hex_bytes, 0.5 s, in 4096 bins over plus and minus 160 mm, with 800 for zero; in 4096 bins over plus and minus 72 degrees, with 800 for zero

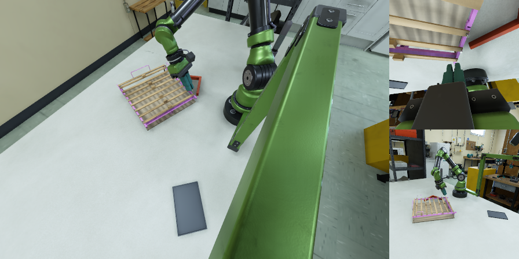R -24 432 455, 37 90 -24, 51 2 86, 6. Camera 528, 0 88 47, 100 0 0

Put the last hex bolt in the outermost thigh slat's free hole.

88B85C8D082882788EF58
